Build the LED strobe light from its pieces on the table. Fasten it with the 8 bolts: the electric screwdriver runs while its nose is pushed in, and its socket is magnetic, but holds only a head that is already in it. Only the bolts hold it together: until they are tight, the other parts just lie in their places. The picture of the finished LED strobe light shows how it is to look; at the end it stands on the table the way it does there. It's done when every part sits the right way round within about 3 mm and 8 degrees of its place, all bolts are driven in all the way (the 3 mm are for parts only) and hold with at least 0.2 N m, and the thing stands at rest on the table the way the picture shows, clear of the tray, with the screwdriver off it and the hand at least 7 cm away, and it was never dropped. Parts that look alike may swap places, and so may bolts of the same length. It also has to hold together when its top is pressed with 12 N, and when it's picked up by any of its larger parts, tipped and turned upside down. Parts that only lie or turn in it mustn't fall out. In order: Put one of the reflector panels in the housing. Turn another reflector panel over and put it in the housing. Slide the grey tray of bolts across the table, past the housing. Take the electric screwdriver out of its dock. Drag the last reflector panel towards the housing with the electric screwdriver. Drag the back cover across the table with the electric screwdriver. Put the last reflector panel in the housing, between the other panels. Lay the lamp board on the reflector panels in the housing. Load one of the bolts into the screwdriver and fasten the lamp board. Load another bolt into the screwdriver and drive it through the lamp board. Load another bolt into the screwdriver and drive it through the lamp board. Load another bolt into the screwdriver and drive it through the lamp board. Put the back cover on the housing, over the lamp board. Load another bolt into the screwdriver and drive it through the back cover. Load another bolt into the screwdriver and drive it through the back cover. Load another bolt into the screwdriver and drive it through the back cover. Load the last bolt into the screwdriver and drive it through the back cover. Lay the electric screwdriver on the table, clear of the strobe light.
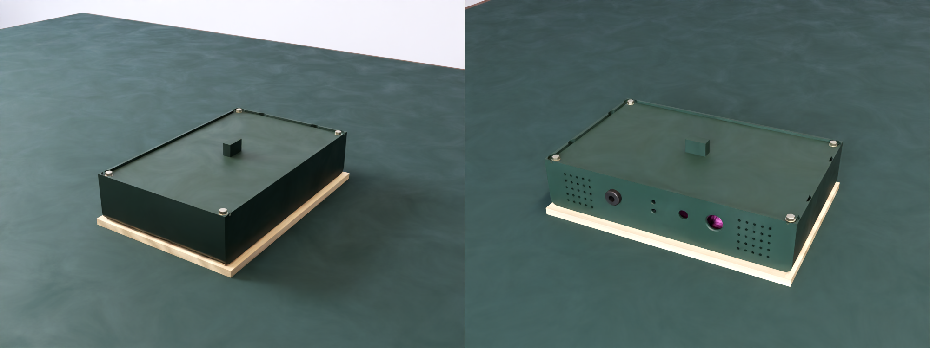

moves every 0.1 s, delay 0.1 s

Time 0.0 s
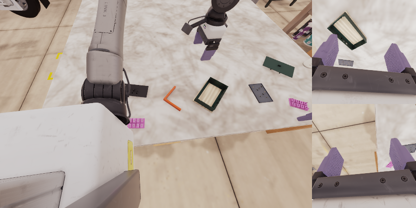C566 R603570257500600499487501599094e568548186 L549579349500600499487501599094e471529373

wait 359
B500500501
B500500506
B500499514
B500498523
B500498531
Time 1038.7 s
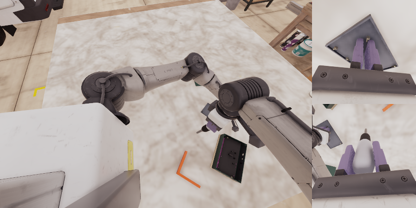C566 R558601272512598482418500443034e562541201 L604673303500600503400500493008e540592337

L501501500
L501501500500500500497
L500501500
hold
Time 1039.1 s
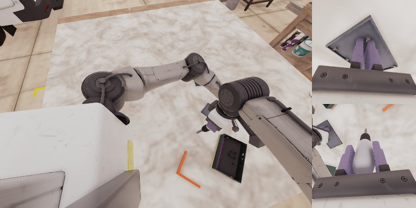C566 R558601272512598482418500443034e562541201 L605673303500600503400500493007e540592337

L499501500500500500497
Le501497498
hold
L500501500501500500504
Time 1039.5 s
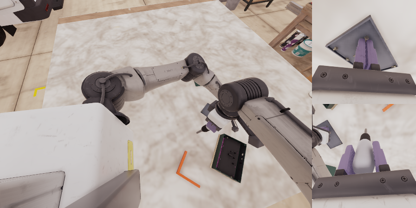C566 R558602272512598482418500443034e563542201 L604674303500600503400500493002e540593336

hold
hold
hold
hold
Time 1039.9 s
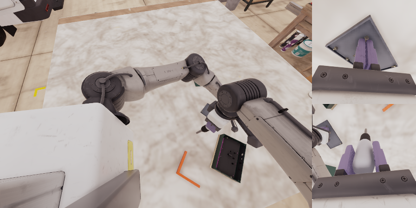C566 R558603272512598482418500443034e563542201 L604674303500600503400500493002e540592336

hold
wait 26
L500501500500500500514
L500501500500500500507
hold
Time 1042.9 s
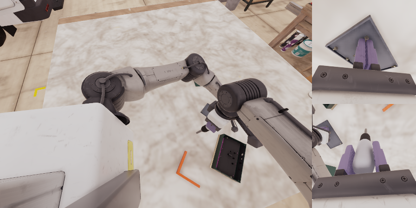C566 R558603272512598482418500443034e563542201 L604674303500600503400500493003e540592336

L501501500500500500500
L502501500500500500494
hold
hold
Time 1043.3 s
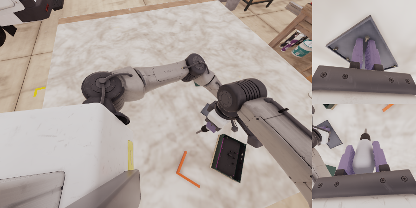C566 R558603272513598482418500443034e563542201 L605674303500600503400500493007e540593336

hold
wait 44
L499500499
L499500498
L500500497
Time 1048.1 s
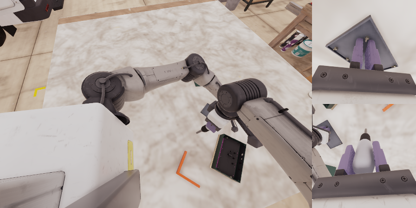C566 R558603272512598482418500443034e563542201 L604674303500600503400500493009e540593336

L500501498
L500502498
L500502499500500500497
hold
hold
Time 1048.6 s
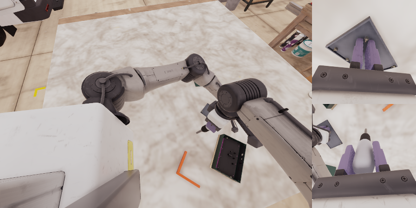C565 R558603272512598482418500443034e563542201 L604674302500600503400500493009e540593336

hold
L499502499500500500497
hold
hold
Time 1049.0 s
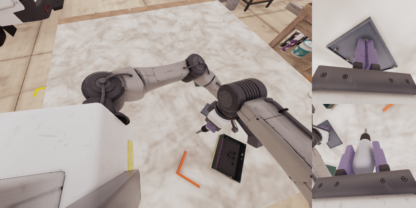C565 R558603272512598482418500443034e563542201 L605674302500600503400500493002e540593336

L499502500500500500504
hold
hold
hold
hold
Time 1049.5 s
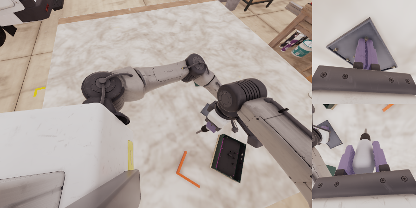C566 R558603272512598482418500443034e563542201 L605674302500600503400501493002e540593336

hold
hold
hold
hold
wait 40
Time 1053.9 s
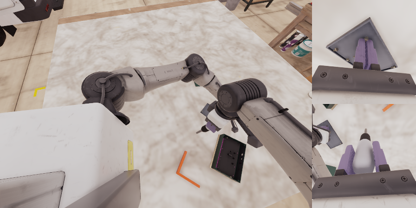C566 R558603272512598482418500443034e563542201 L605674302500600503400501493002e540593336

hold
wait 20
L499501500
R501498502 L499497500
R503496505 L499491501
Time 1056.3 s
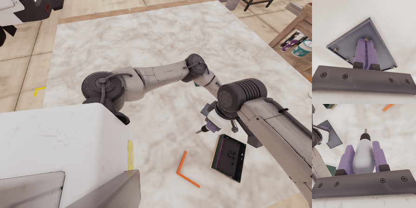C566 R558603272512598482418500443034e563542201 L605674302500600503400501493002e540593336

R507492509 L497481501496500500500
R512490513 L492474501490500500500
R516490517 L484480500481500499500
R517493519 L478489498474499498500
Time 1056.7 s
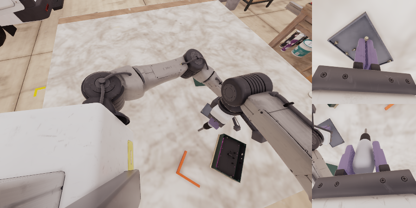C566 R561600275512598482418500443034e562542204 L603667302500600496400500493002e537590341

R512502514 L474495498470499498500e464512536
R506510507e497506508 L473495498469500498500
R503510502 L474494497469500498500
R501505501 L474493497469499497500
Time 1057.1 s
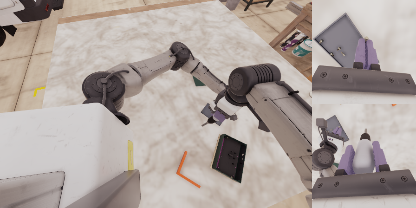C565 R566600281512598482418500443034e560543209 L592662302503590457400500492002e523593356

L475493498469499497500
L475493499469499498500
L475492499469499498500
L475492498469499497500
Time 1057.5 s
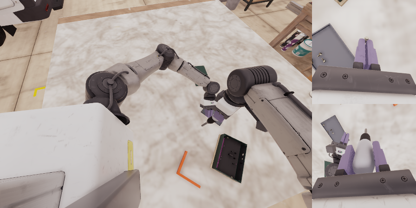C566 R566601281512598482418500443034e560544210 L580659301507558419400500491002e504604365

L476493494470500497500
L478495488473500498500
L486497477480500499500e484530487
L494500467489500499500e490532482
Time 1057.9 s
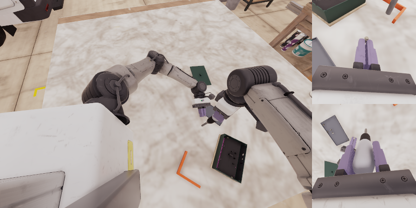C566 R566601281512598482418500443034e560544210 L572656298509525404400500490002e496612364

L499502466495500499500e496526482
L501502472
L502502484
L502501493
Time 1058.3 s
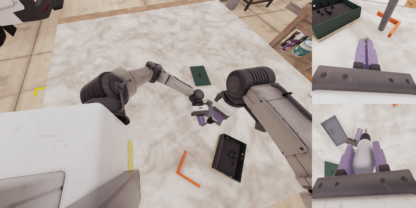C566 R566602281512598482418500443034e560544210 L570657285510514401400500490002e494623358

hold
hold
hold
hold
hold
R500499500
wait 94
R504500501
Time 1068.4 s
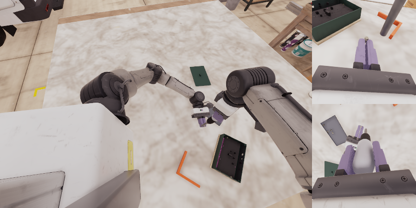C566 R566602281512598482418500443034e560544210 L570657283510514402400500490002e494624357

R509501501
R512502501
R513503501
R509504501
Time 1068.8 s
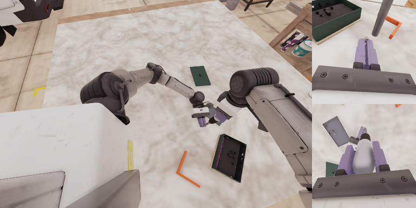C566 R570603282512598482418500443034e560546210 L570657283510514402400500490002e494624357

R504504501
R501503501 L500499500
R500503501
R500502501
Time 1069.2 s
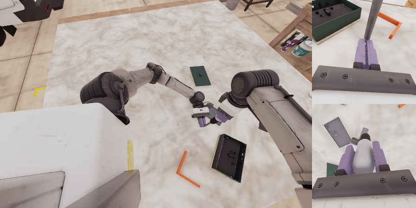C566 R572605282512598482418500443034e560547210 L570657283510515402400500490002e495624357

R500502500
R501502500500491500500
R501502500500481500500
R501502500500475500500
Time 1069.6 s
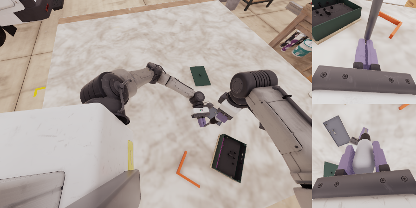C566 R572605282514598483423500436034e561548210 L570657283510515402400500490002e495624357

R501502500500473500500e502499494
R501502501500473500500
R501502501500473499500
R501502501501473499500
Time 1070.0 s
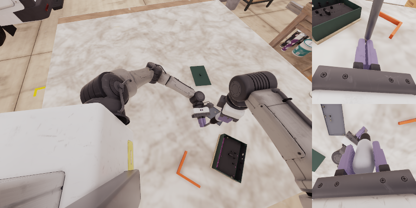C566 R572605283519598489453499412034e561547208 L570657283510515402400500490002e495624357

R501502500501473500500
R501502500500472500500e504501491
R501502501500472500500
R500502501500473500500
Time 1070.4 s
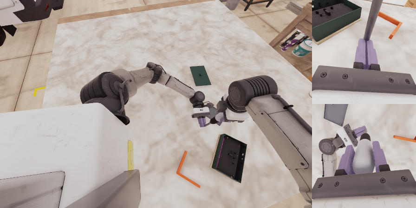C566 R573605283521598499497500400034e563548204 L570657283510515402400500490001e495624357

R500501501500473500500
R500501501500473500500e504502491
R500502501500474500500
R500502500501482500500
